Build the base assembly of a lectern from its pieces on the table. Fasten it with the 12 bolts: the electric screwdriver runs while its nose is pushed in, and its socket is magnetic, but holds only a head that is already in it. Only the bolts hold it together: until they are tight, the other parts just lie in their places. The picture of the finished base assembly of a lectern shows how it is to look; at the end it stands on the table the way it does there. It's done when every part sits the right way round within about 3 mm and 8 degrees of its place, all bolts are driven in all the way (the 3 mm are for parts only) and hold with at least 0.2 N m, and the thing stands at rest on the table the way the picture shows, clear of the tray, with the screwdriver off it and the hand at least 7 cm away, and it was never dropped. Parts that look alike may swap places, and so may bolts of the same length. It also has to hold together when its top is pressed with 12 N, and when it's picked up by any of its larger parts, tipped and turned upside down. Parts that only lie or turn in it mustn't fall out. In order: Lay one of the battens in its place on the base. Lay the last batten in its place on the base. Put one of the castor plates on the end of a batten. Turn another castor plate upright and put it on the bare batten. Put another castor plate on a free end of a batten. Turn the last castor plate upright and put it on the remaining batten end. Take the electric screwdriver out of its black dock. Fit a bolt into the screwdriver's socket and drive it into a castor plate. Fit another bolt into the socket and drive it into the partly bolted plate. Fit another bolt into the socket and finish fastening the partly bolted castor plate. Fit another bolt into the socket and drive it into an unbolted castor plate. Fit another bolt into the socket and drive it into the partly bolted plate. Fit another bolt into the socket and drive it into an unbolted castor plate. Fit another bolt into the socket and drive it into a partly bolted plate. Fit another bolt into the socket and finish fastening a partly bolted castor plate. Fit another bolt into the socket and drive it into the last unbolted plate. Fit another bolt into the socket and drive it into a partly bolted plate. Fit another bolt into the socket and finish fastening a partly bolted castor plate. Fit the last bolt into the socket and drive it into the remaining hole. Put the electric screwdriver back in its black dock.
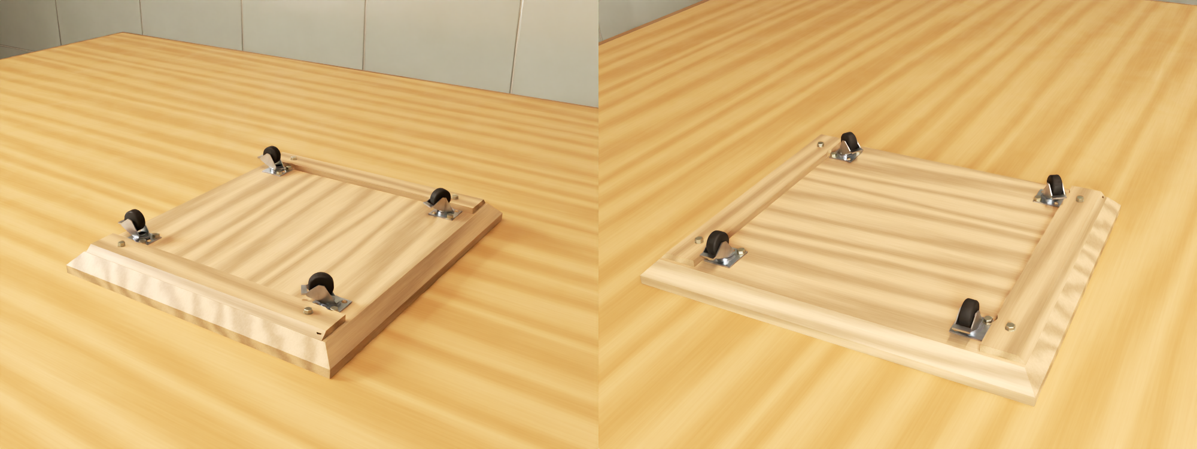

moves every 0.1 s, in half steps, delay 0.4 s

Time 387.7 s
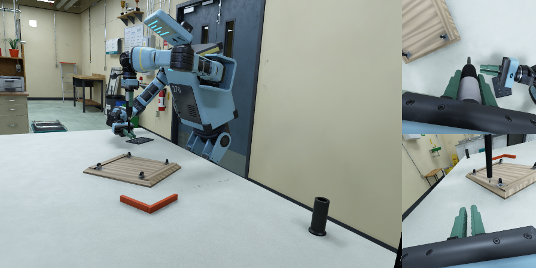C512 R418587629567539436431500428009e392557740 L417544601501600500444500583031e484486564

R509512612545490553500 L506522430e523508491
R507510612543490554500 L507524449
R502508606543490552500 L506520468
R500510594537492548500 L503514486
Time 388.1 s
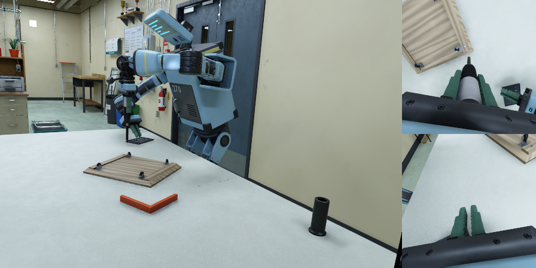C512 R421590652547579460436499423009e381543749 L419549583501600501444500583031e492490560

R499512578530494540500 L500510496
R501514554522494527500
R502516532515496517500
R501514516
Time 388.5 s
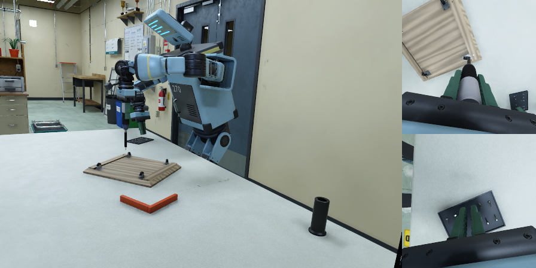C512 R422592674514598488441499419009e377537749 L420554575501600500444500583031e495492559

R500510504
R500506500
hold
hold
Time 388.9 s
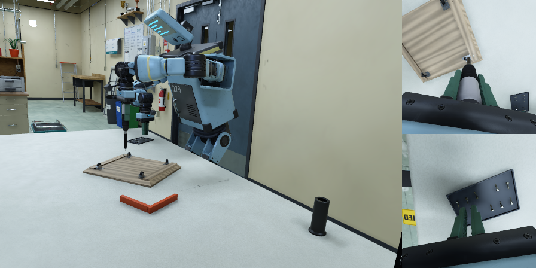C512 R422595683500600499443499418009e378539747 L420555575501600500444500583031e495492559

hold
hold
hold
hold
hold
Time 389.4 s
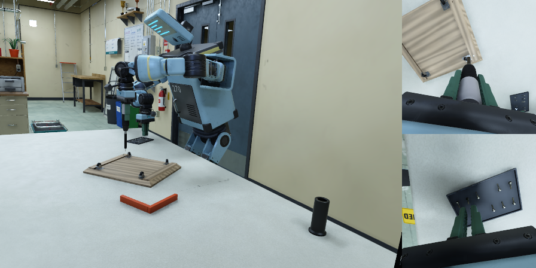C512 R422596683500600499443500418009e378539746 L420555575501600500444500583031e495492559

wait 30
R500502500 L500500502
R500508500500498500500 L500504502
R502514498 L500510502
R502520498500498500500 L502520500
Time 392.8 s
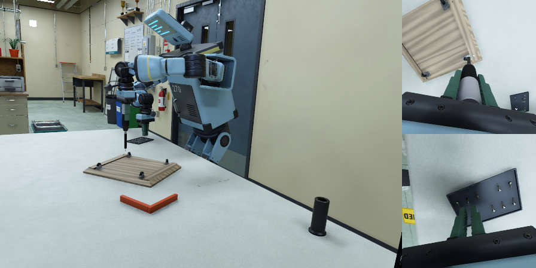C512 R422596683500600499443500418009e378539746 L420555575501600500444500583031e495492559

R502522498 L502524500
R502520498500498500500 L502522500
R500518500 L500516500
R500514502 L500512500
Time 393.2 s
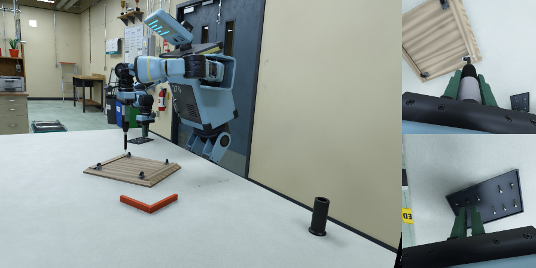C512 R422599682500600500444500417009e379540746 L420557575501600500444500583031e495493559

R500508502 L500506502
L500502502
L500502500
hold
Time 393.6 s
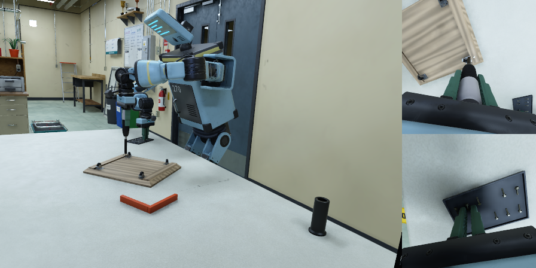C512 R422602682500600500445500416009e379541746 L420561575501600500444500583031e495495559

hold
R500506500500500500491
hold
hold
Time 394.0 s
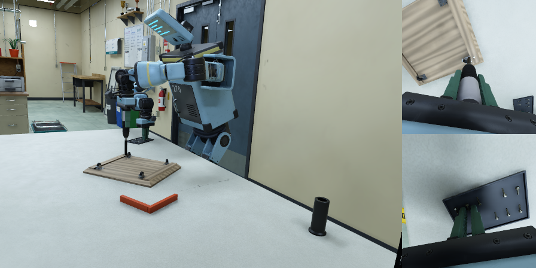C512 R422602682500600500445500416009e379541746 L420562575501600500444500583031e495496559

hold
hold
hold
hold
hold
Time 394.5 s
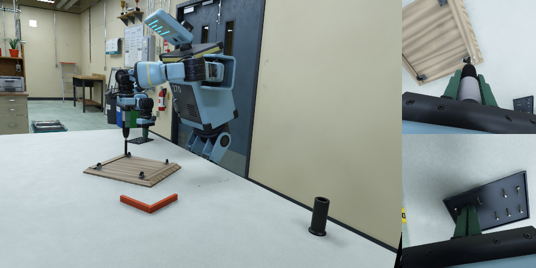C512 R422602682500600500445500416002e379541746 L420562575501600500444500583031e495496559

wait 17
R500504500 L498500500
R500500500 L498506500
R500494500 L500512500
R498484498 L502512500
R498478494498500498500 L502514500
R499478484496502492500 L502518500
R498482472491504487500 L502518500
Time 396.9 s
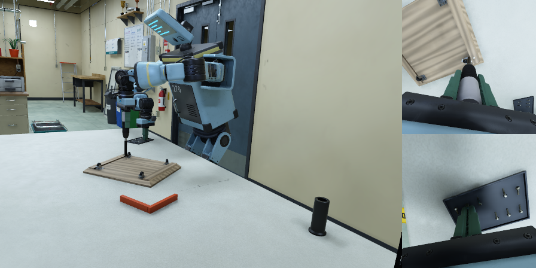C512 R422602682500600500445500416002e379541746 L420563575501600500444500583031e495496559

R498486462487504481500 L500516500
R497488454485504477500
R497490446482504475500
R497492442480504473500
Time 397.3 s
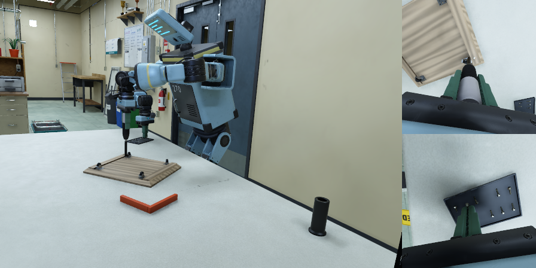C512 R422597679505600496444500417002e378539746 L420564575501600500444500583031e495497559

R494494440478506473500 L502518500
R493492442478506473500
R495490444480506473500
R497490444478506475500
